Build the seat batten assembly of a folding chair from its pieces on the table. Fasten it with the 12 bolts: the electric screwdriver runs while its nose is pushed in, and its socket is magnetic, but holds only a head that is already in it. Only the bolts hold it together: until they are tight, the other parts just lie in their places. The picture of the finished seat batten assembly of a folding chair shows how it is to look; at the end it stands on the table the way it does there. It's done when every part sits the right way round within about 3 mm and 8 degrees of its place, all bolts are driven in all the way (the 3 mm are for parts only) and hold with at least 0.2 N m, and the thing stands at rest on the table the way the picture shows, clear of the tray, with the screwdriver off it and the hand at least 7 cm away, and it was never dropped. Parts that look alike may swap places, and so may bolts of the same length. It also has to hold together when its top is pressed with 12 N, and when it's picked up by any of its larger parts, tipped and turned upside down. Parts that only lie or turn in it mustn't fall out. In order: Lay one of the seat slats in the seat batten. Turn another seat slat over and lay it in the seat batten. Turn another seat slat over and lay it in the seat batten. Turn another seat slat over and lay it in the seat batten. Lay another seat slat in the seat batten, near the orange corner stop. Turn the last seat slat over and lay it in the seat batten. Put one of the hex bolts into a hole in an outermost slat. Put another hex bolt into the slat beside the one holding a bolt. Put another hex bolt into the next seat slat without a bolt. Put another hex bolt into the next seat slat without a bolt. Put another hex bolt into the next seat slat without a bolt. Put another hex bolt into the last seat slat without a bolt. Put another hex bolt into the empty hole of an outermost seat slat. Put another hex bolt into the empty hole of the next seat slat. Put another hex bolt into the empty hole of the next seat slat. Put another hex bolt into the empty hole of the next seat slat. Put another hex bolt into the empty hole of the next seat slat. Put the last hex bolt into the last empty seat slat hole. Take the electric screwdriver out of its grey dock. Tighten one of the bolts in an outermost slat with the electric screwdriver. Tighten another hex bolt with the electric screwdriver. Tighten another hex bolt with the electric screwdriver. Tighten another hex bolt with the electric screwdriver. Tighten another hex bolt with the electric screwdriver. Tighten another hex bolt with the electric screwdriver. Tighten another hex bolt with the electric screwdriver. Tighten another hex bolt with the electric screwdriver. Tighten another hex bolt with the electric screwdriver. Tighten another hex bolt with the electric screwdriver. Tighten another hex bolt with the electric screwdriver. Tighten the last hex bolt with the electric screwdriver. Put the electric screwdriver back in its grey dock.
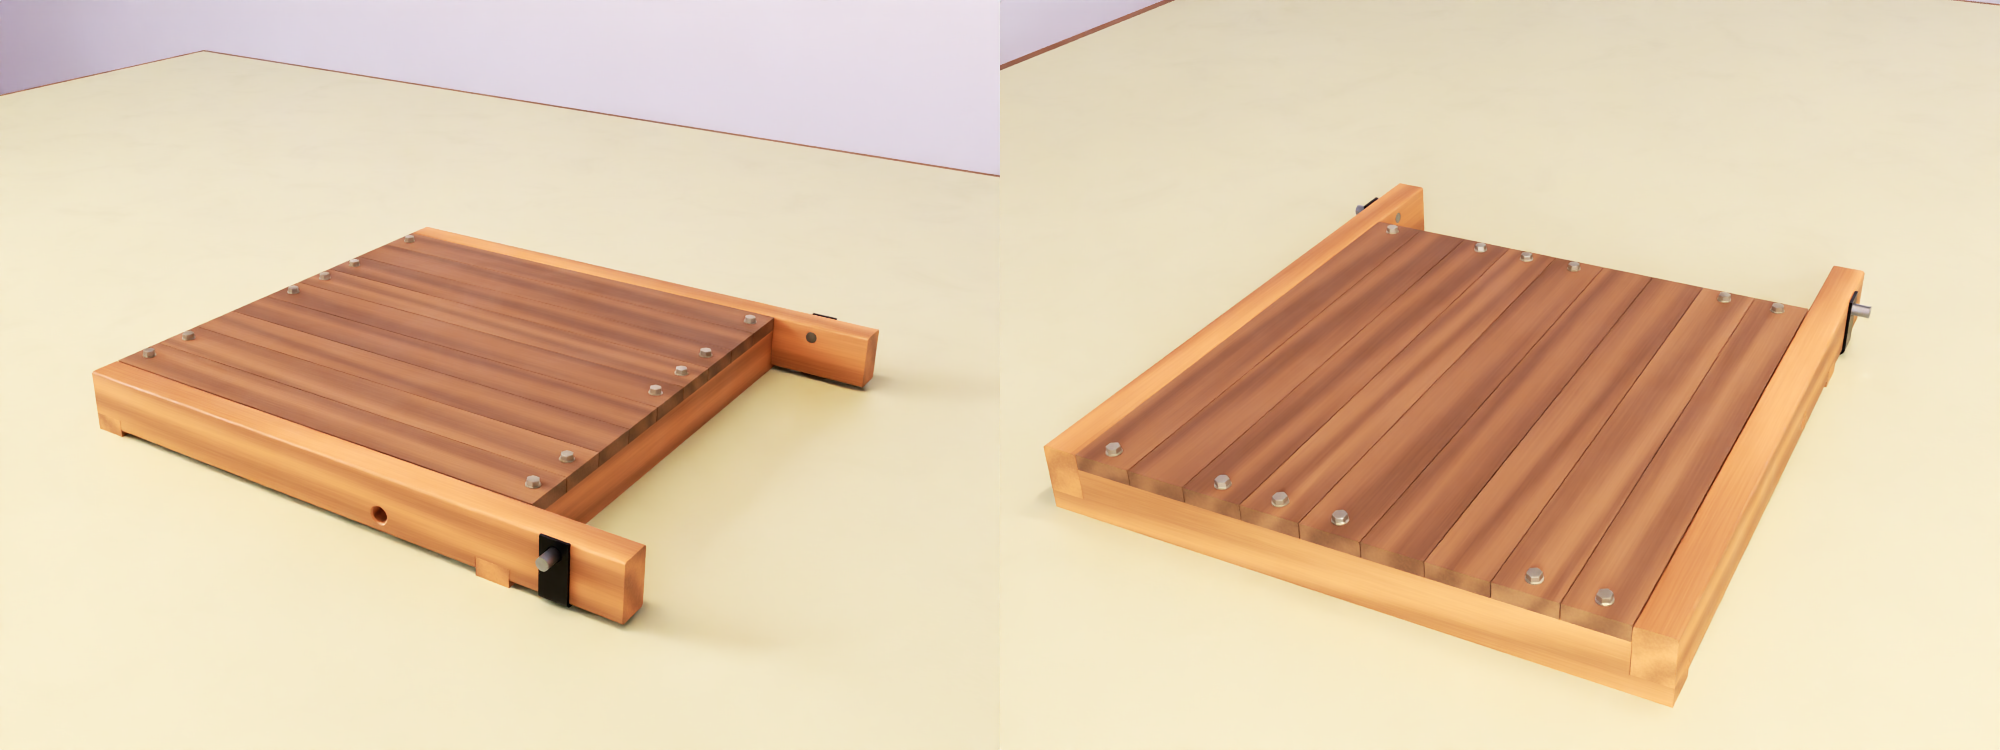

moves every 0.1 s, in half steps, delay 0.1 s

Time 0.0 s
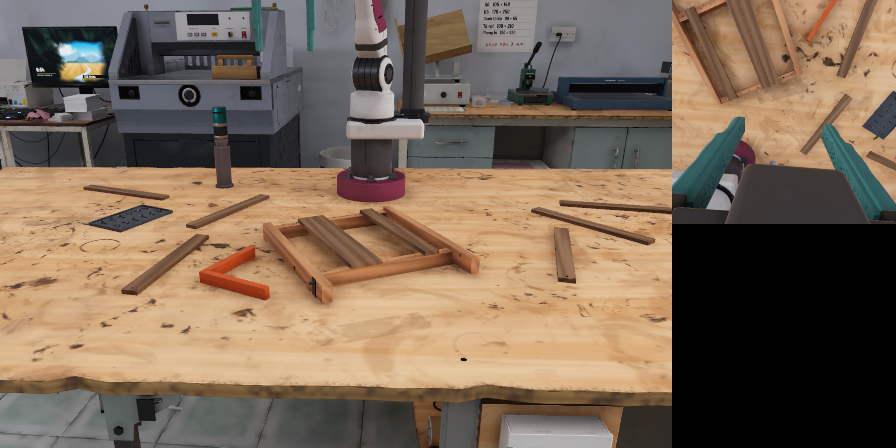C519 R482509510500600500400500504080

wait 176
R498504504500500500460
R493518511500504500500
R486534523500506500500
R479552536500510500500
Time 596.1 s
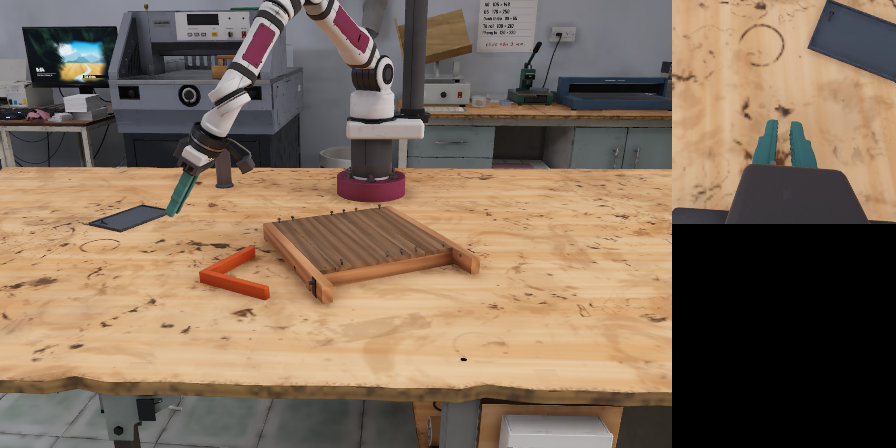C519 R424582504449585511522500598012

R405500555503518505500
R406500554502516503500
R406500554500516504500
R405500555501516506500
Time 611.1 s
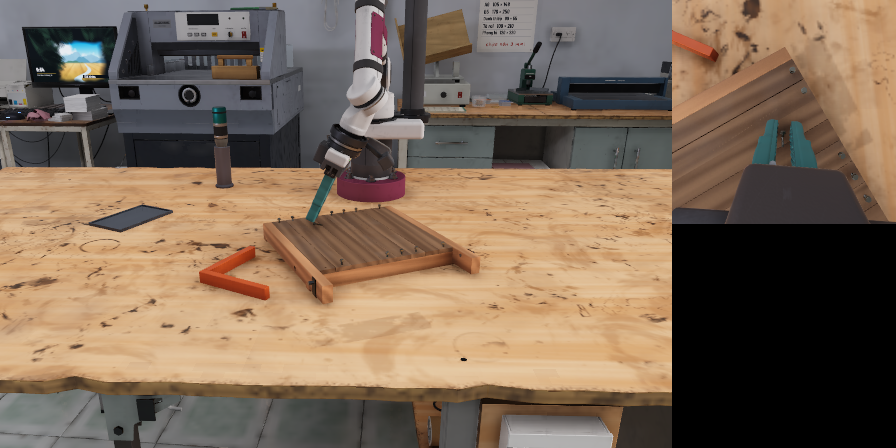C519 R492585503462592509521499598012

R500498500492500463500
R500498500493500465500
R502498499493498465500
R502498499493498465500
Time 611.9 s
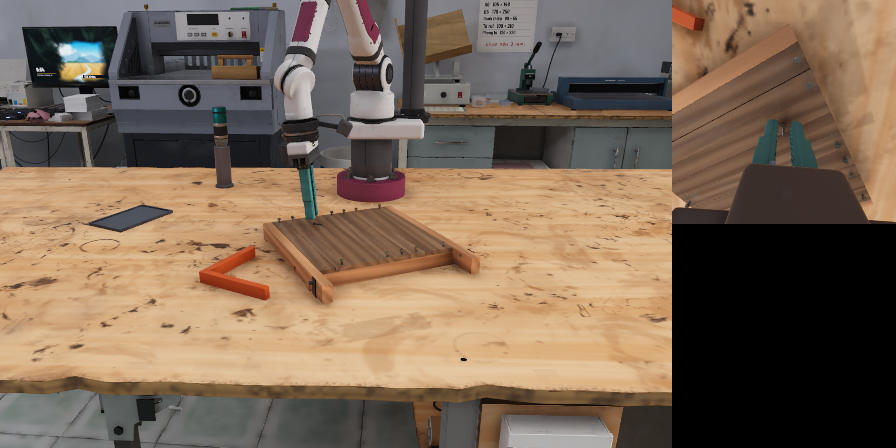C519 R493585503514599498519499598012

R502500499492498463500
R502500499493498462500
R502498499493498462500
R501498502493498465500
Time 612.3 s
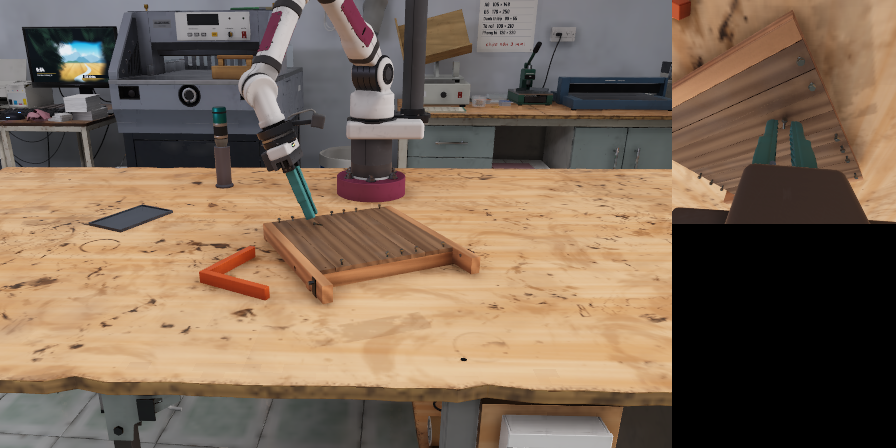C519 R493585502540591494517499598012

R501500502493498465500
R500500500493498462500
R500500500493498462500
R500500500496498465500
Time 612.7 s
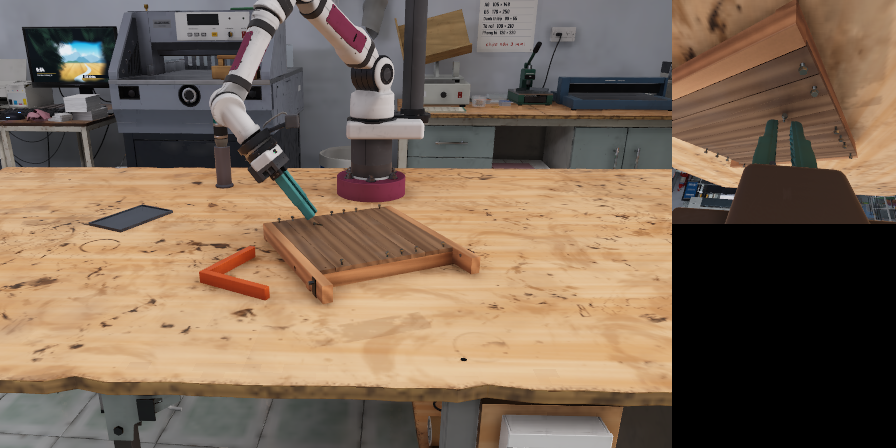C519 R493584502563577490516499599012

R502500499496500470500
R502498499495500475500
R500498500496500481500
R500500500
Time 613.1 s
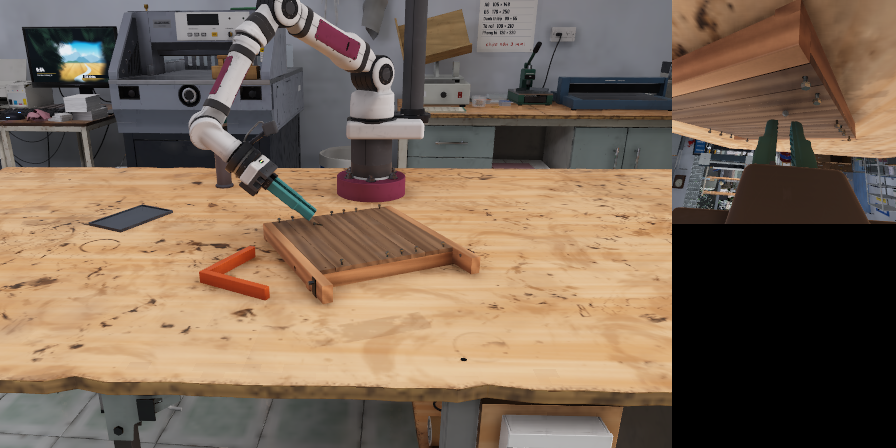C519 R493584502579561489515500599012

hold
hold
hold
hold
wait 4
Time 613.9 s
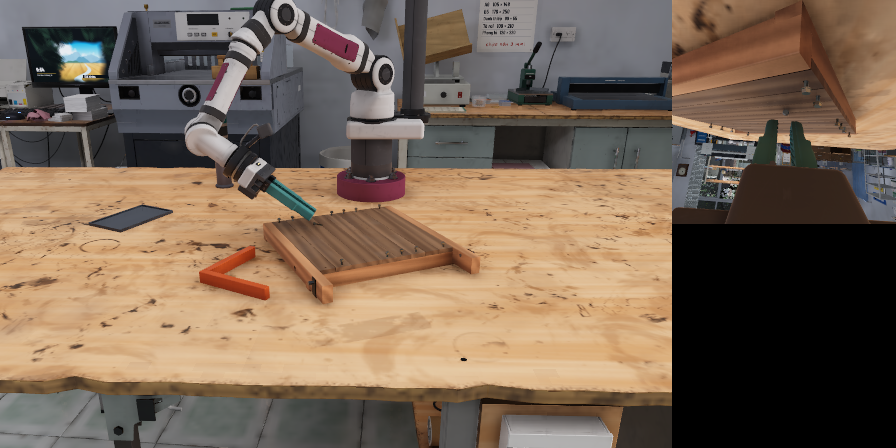C519 R493584502581557488515500599012

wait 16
R503502501
R507510500500496500500
R512518500500492500500
R509518499500492500500
R504512500
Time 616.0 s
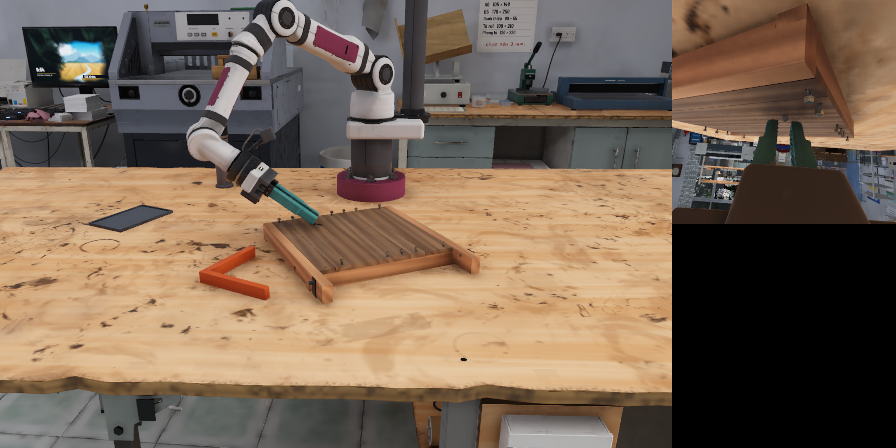C519 R495587502582557491511499599012

hold
R500502500500500500497
hold
R500502500500500500497
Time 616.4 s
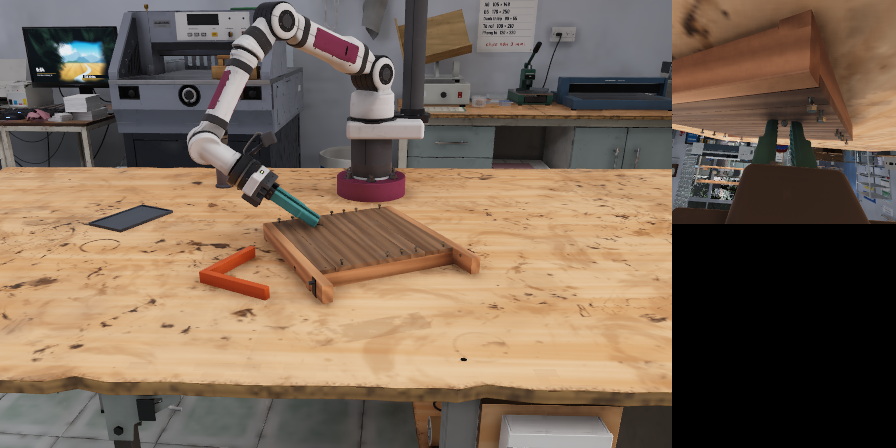C519 R495588502582557492510499600012

R500502500500500500497
hold
hold
hold
R500502500500500500497
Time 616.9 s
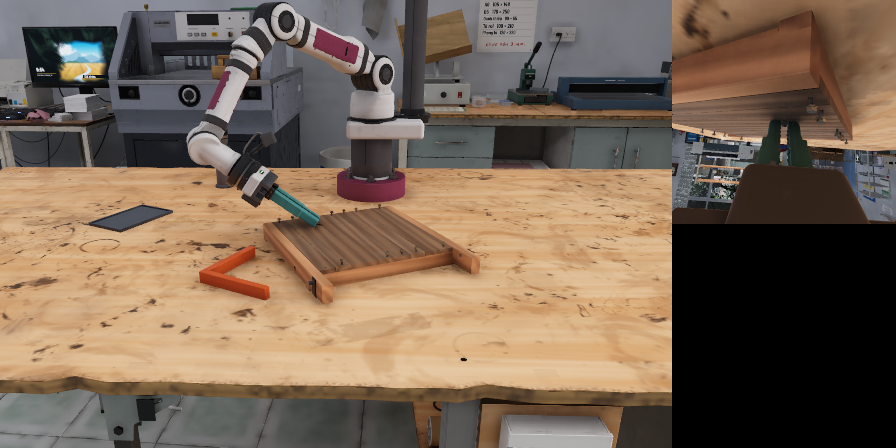C519 R495588502582557492510499600007

hold
hold
hold
hold
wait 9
